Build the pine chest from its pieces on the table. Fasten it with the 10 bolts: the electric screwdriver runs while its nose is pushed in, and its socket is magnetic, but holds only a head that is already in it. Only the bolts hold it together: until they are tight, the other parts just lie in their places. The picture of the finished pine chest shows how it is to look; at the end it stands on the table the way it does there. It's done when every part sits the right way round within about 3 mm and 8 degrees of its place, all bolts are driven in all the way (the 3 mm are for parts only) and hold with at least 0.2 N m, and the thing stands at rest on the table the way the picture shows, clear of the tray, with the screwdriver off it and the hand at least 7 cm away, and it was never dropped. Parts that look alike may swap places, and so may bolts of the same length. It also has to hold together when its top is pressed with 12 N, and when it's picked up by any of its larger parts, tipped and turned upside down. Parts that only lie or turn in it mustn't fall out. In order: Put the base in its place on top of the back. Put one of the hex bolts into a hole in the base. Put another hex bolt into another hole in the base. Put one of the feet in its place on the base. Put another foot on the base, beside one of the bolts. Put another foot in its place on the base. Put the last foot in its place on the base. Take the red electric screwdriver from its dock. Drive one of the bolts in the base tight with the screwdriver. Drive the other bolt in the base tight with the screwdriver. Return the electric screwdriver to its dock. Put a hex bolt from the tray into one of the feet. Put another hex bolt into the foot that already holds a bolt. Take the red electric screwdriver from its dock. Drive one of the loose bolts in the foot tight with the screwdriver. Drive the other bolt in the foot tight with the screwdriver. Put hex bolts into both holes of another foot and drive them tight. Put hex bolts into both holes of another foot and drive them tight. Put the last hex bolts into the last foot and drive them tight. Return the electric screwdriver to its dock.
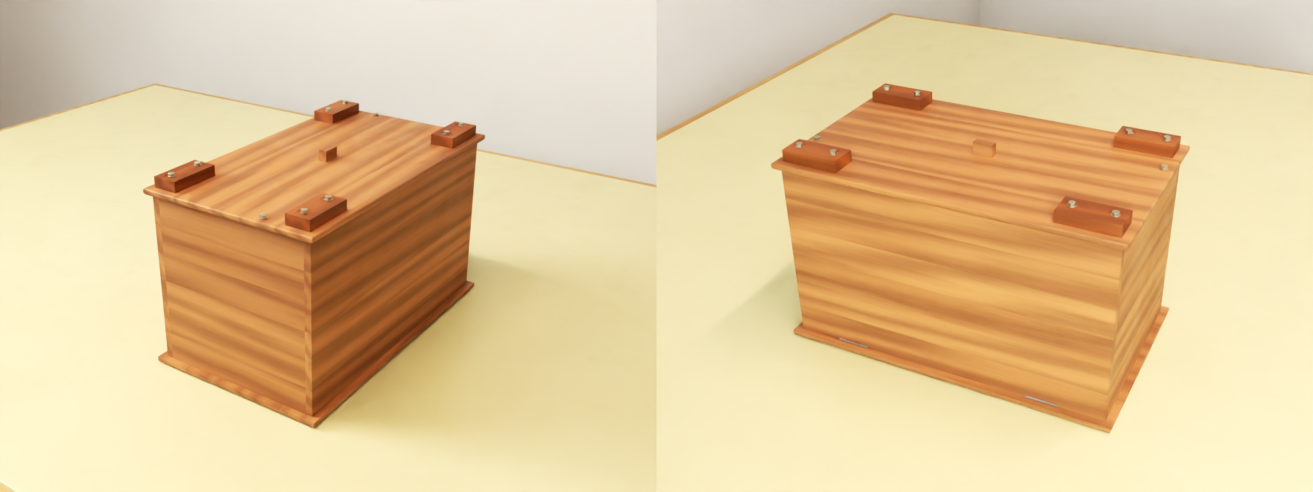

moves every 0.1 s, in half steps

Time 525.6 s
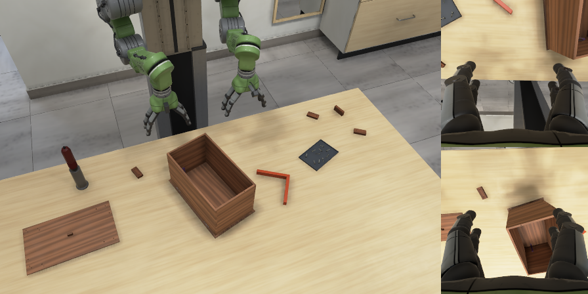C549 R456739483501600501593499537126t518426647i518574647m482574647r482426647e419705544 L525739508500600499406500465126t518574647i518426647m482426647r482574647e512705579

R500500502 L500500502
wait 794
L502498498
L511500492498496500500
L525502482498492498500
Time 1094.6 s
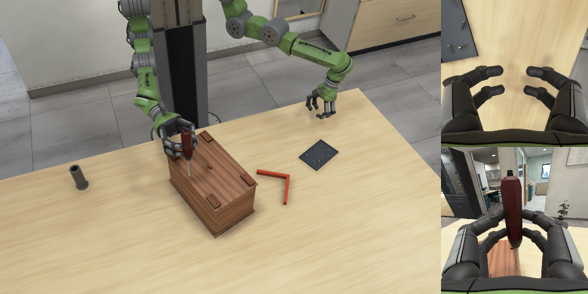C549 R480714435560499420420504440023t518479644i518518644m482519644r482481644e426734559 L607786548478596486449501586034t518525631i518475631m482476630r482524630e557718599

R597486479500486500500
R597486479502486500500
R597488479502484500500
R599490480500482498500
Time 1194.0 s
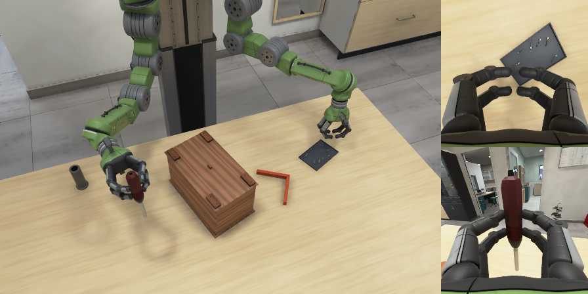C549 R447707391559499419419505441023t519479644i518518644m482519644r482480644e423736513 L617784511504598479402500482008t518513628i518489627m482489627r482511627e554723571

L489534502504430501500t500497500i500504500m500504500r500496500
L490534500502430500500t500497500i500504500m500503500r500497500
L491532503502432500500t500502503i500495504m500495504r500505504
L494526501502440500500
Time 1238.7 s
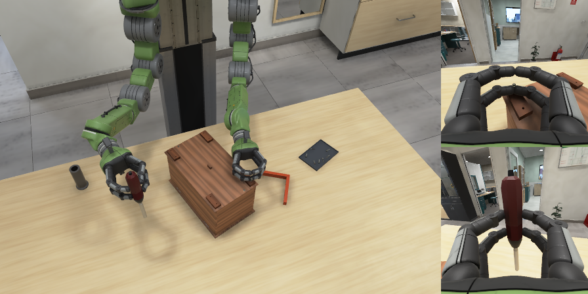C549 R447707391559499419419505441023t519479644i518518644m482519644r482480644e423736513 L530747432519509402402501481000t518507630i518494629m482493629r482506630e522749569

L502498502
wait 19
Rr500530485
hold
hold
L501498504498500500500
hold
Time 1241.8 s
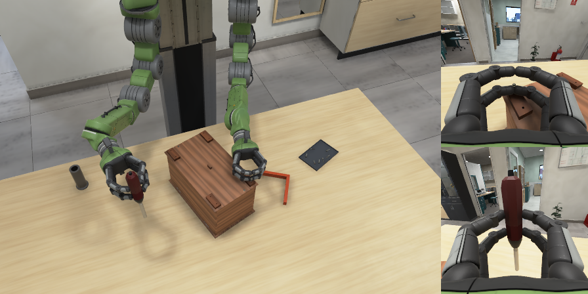C549 R447708391559499419419505441023t519479644i518518644m482519644r482480644e423737513 L530748432519509402402500481000t518507630i518494629m482493629r482506630e522751569

hold
hold
hold
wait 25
L502498502498500500500
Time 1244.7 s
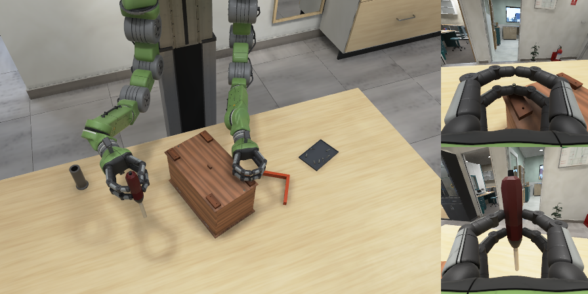C549 R447707391559499419419505441023t519479644i518518644m482519644r482480644e423737513 L530748432519509402402500481000t518507630i518494629m482493629r482506630e522751569

L501498504494500499500
hold
L499500504
hold
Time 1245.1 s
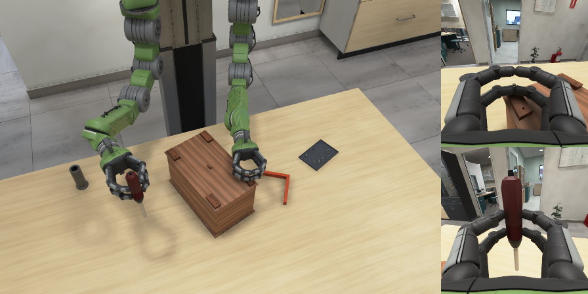C549 R447707391559499419419505441023t519479644i518518644m482519644r482480644e423737513 L530747432519506402402500481000t518507630i518494629m482493629r482506630e522752569

hold
Ri500470485
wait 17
L502498502499500496500
hold
L501498504498500498500
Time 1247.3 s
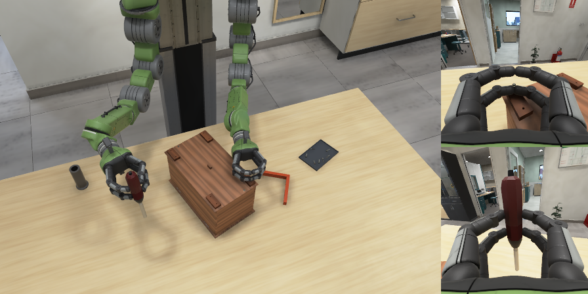C549 R447707391559499419419505441023t519479644i518518644m482519644r482480644e423737513 L530748432519506402402502481000t518507630i518494629m482493629r482506630e522752569

hold
hold
hold
Le501510496
hold
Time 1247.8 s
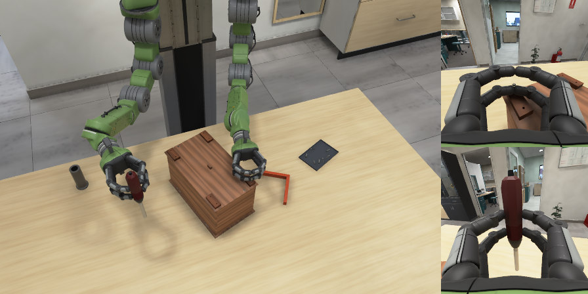C549 R447707391559499419419505441023t519479644i518518644m482519644r482480644e423737513 L530747432519505402402502481000t518507630i518494629m482493629r482506630e522753569

hold
hold
hold
hold
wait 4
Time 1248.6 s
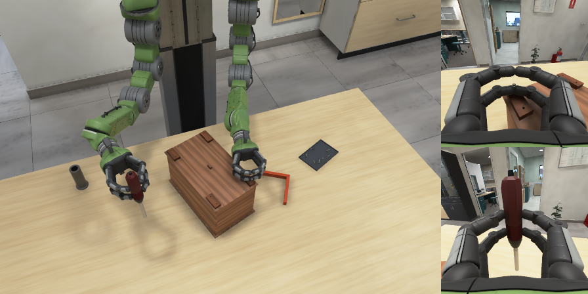C549 R447707391559499419419505441023t519479644i518518644m482519644r482480644e423738513 L530747432519505402402502481000t518507630i518494629m482493629r482506630e522754569

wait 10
Rm500470486
hold
hold
L502498502498500502500
L502498502497500504500
L501498504
hold
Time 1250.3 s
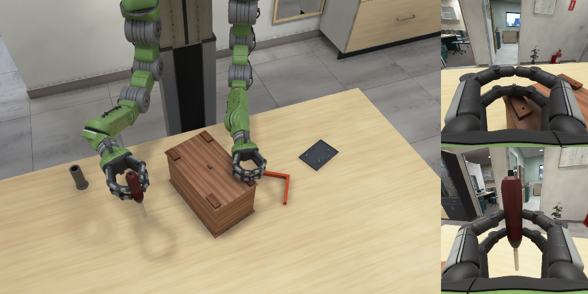C549 R447707391559499419419505441023t519479644i518518644m482519644r482480644e423738513 L530747432519504402402500481000t518507630i518494629m482493629r482506630e522754569

L501498504498500500500
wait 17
Rt500520492
hold
hold
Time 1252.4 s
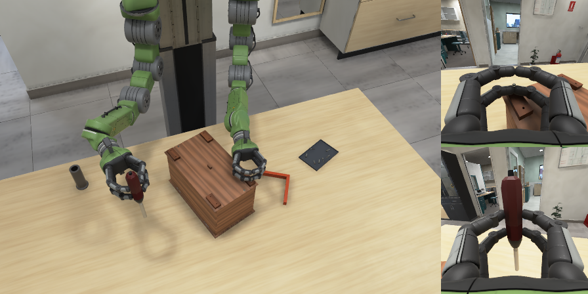C549 R447707391559499419419505441023t519479645i518518644m482519644r482480644e423738513 L530747432519504402402501481000t518507630i518494629m482493629r482506630e522754569

hold
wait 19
L502502502
L501504504
L501502504
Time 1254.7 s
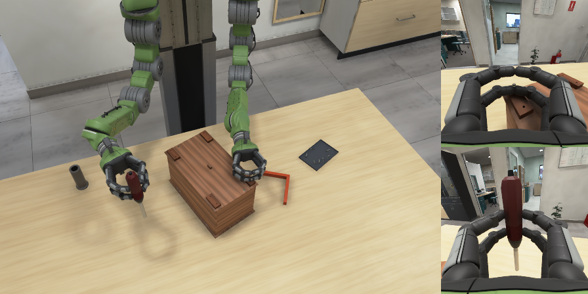C549 R447707391559499419419505441023t519479645i518518644m482519644r482480644e423738513 L530748432519504402402501481000t518507630i518494629m482493629r482506630e522755569

hold
hold
hold
hold
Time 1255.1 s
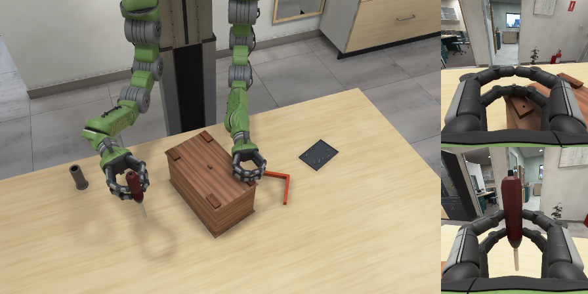C549 R447707391559499419419505441023t519479645i518518644m482519644r482480644e423738513 L530748432519504402402501481000t518507630i518494629m482493629r482506630e522755570

hold
Le501514496
Re500500498
hold
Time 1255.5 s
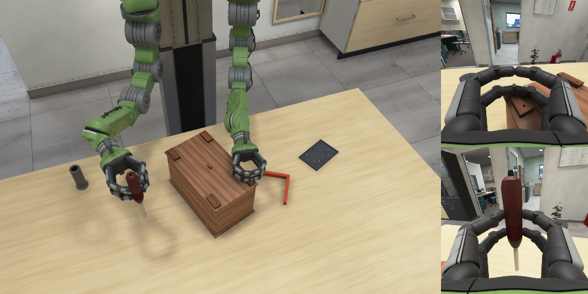C549 R447707391559499419419505441023t519479645i518518644m482519644r482480644e423738512 L530748432519504402402501481000t518507630i518494629m482493629r482506630e522756569

hold
hold
hold
hold
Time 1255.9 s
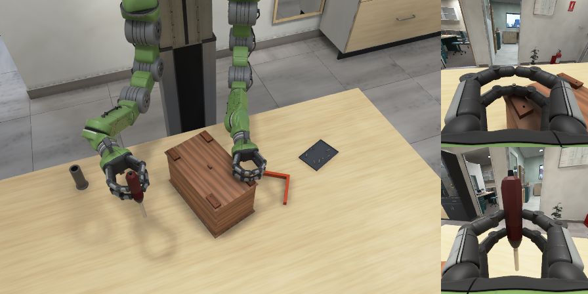C549 R447707391559499419419505441023t519479645i518518644m482519644r482480644e423738513 L530748432519504402402501481000t518507630i518494629m482493629r482506630e522756569

hold
hold
hold
hold
Rr500530486 L502500502
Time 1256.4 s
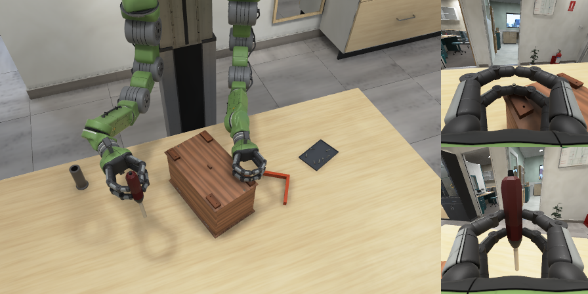C549 R447707391559499419419505441023t519479645i518518644m482519644r482480644e423738513 L530748432519504402402501481000t518507630i518494629m482493629r482506630e522756569

L501502504
hold
hold
Rt500520491m500471486 Lt500501500i500499500m500499500r500501500
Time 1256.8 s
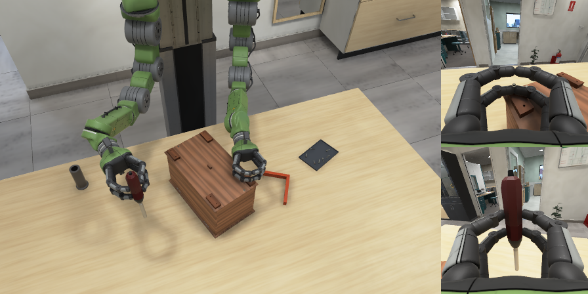C549 R447707391559499419419505441023t519479645i518518644m482519644r482480644e423738513 L530749432519504402402500481000t518507630i518494629m482493629r482506630e522756570

Lt500504501i500495501m500496501r500505501
Lt500506501i500493501m500493501r500507501
Lt500505501i500494501r500506501
Lt500503500
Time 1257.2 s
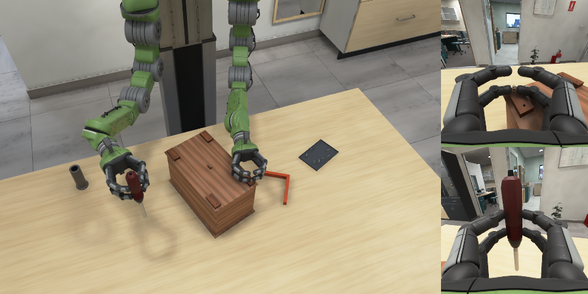C549 R447707391559499419419505441023t519479645i518518644m482519644r482480644e423738513 L530749432519504402402501481009t518513631i518488630m482488630r482512631e522756570

hold
hold
hold
L502494502
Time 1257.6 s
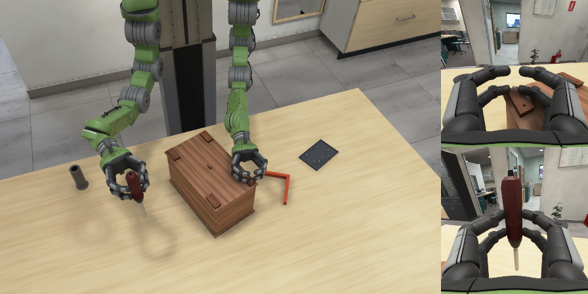C549 R447707391559499419419505441023t519479645i518518644m482519644r482480644e423738513 L530749432519504402402501481011t518514630i518486631m482486631r482514631e522756570

L502490502
hold
hold
hold
hold
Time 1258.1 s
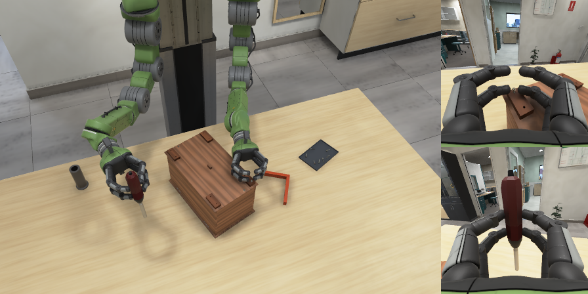C549 R447707391559499419419505441023t519479645i518518644m482519644r482480644e423738513 L530748432519504402402501481012t518514630i518486631m482486631r482514631e522756569

Le499532492
Re500498498
Le501514496
hold
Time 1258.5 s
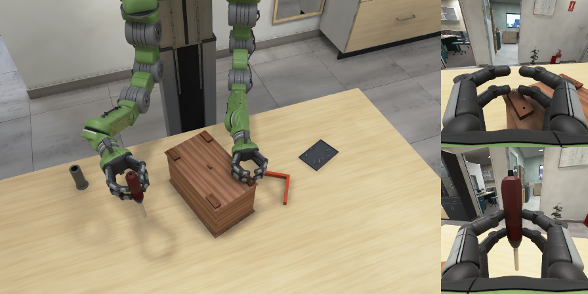C549 R447707391559499419419505441023t519479645i518518644m482519644r482480644e423738513 L530747432519503402402500481012t518514630i518486631m482486631r482514631e522759569

hold
hold
hold
hold
hold
hold
hold
hold
hold
hold
hold
hold
hold
hold
hold
hold
hold
hold
hold
hold
hold
hold
hold
hold
hold
hold
hold
Rr500530485
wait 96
Ri500471485
hold
hold
hold
hold
hold
hold
hold
hold
hold
hold
hold
hold
hold
hold
hold
hold
hold
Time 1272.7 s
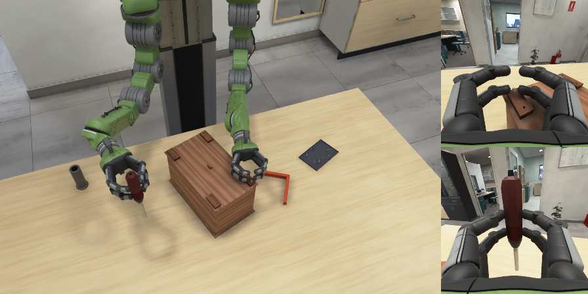C549 R447707391559499419419505441023t519479645i518518644m482519644r482480644e423738512 L530748432519504402402501481012t518514630i518486631m482486631r482514631e522760569

L501494504
L501488508
L504482515502502500500
L509476522504506501500
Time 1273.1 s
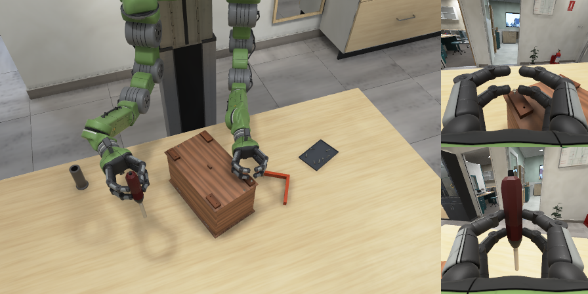C549 R447707391559499419419505441023t519479645i518518644m482519644r482480644e423738512 L531745434518505402402501482012t518514630i518486631m482486631r482514631e522759570

L516474527508510501500
L521478530512512502500
L529488533518516503500
L536496538524520502500
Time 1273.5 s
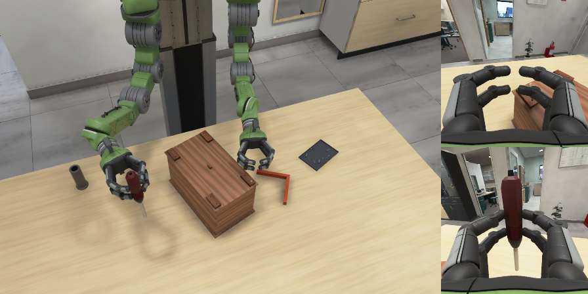C549 R447707391559499419419505441023t519479645i518518644m482519644r482480644e423738512 L535743440508515402400501492012t518514630i518486631m482486631r482514631e524754574

L545504544528524501500
L556514552530526501500
L565522559533526499500
L571528564533528497500
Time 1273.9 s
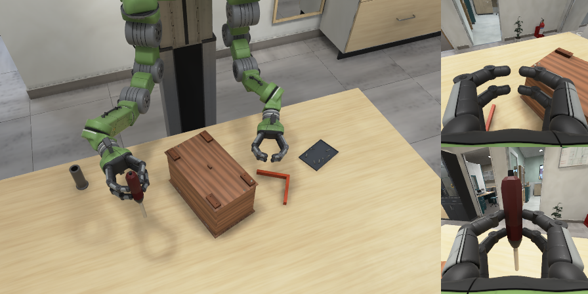C549 R447707391559499419419505441023t519479645i518518644m482519644r482480644e423738512 L545746449493533406400501507012t518514630i518486631m482486631r482514631e528751577

L574534567533528497500i500501500m500501500
L576538567533526497500
L578542568531524495500
L578544566530522493500
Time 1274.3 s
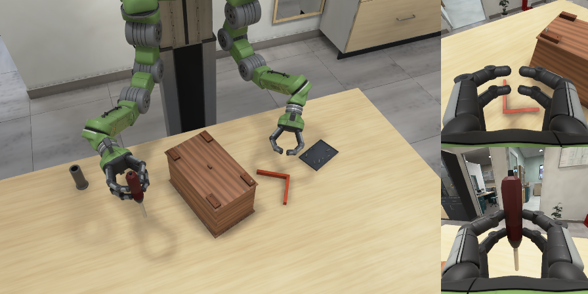C549 R447707391559499419419505441023t519479645i518518644m482519644r482480644e423738512 L560754462478553418404501526011t518514630i518487631m482487631r482514631e535746575

L579546564530522491500t500499500
L577548563530522491500
L577550563528522490500
L575554563528522488500
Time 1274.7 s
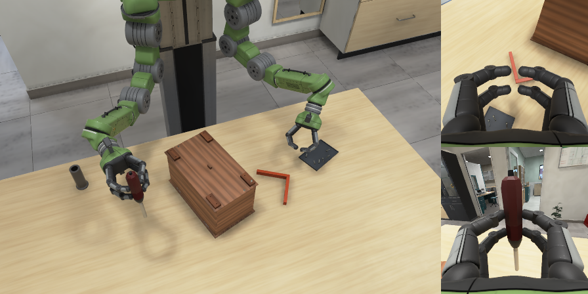C549 R447707391559499419419505441023t519479645i518518644m482519644r482480644e423738512 L578765477470571436410501544010t518513630i518487631m482487631r482514631e544742571

L573554561529522486500
L573554559527522484500
Rt500521491 L572554558527522484500
L571552560527522482500
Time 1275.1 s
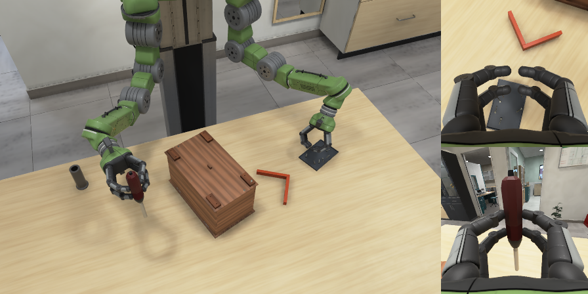C549 R447707391559499419419505441023t519479645i518518644m482519644r482480644e423738512 L593777489469584456419500558010t518513630i518487631m482487631r482514631e554738567

L571550560528526478500
L571552560529528474500
L566552555529530472500
L557552548527528474500
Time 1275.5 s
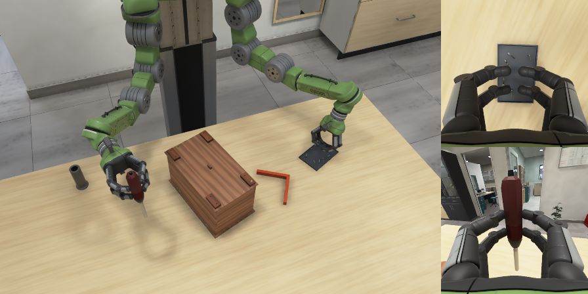C549 R447707391559499419419505441023t519479645i518518644m482519644r482480644e423738513 L606787500476594477431500572010t518513630i518487631m482487631r482514631e561737563

L543544535520524477500
L526532525513518484500
L512520514506510489500
hold
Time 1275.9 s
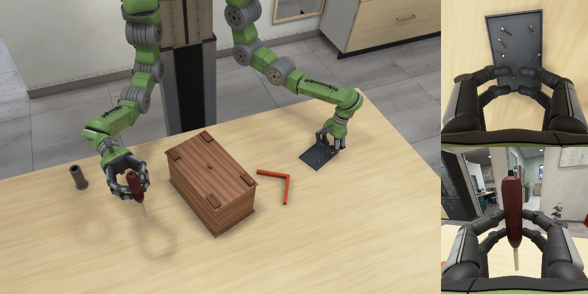C549 R447707391559499419419505441023t519479645i518518644m482519644r482480644e423738513 L613795506485598489442500581010t518513630i518487631m482487631r482514631e563740562

L500502502500500498500
hold
hold
hold
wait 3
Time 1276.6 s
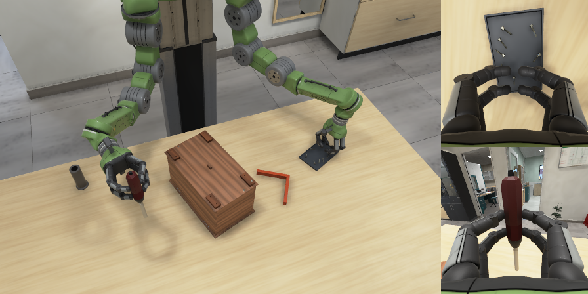C549 R447707391559499419419505441023t519479645i518518644m482519644r482480644e423738513 L613795506485598489442500581010t518513630i518487631m482487631r482514631e563740561

R500490502 L500492502
R500476502e500480498 L500478502
R499460504e500460498 L500460502
R499446504e500446500 L500446502
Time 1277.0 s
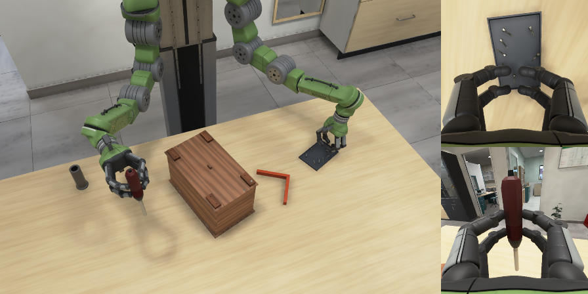C549 R447704391559499419419505441023t519479645i518518644m482519644r482480644e423734512 L613793506485598489442500581010t518513630i518487631m482487631r482514631e563736561

R499442504e500442498 L497442504e503448496
R499440504e500442498 L497444504e503448496
R499448504e500450498 L498452502e503452496
R500464502 L500464502
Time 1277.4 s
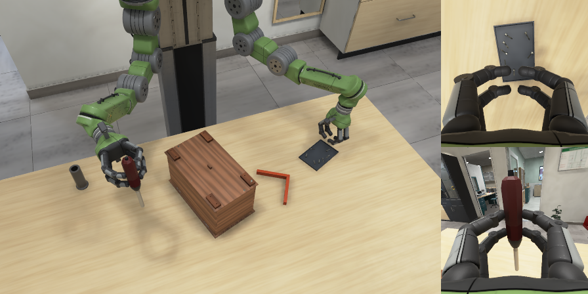C549 R447691392559499419419505441023t519479645i518518644m482519644r482480644e423723513 L613780506486598489442500581010t518513630i518487631m482487631r482514631e563726561

R500482502 L500480502
hold
hold
L500498502
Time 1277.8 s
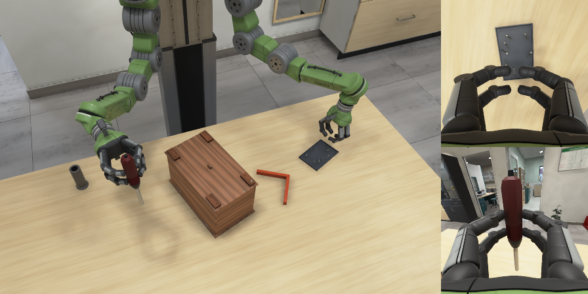C549 R447690391559499419419505441023t519479645i518518644m482519644r482480644e423721512 L613778506485598489442500581010t518513630i518487631m482487631r482514631e563724561

hold
hold
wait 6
L500502502
L498510502
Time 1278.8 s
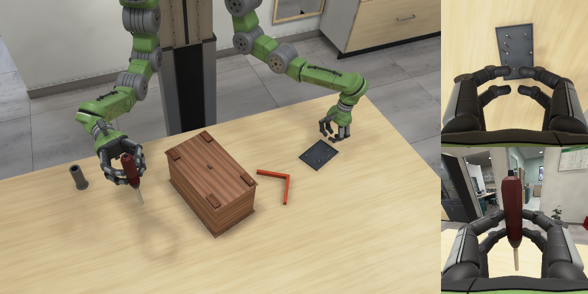C549 R447689391559499419419505441023t519479645i518518644m482519644r482480644e423721512 L613778506485598489442500581010t518513630i518487631m482487631r482514631e563724561

L498524502
L496542501
L496556501
L496562501
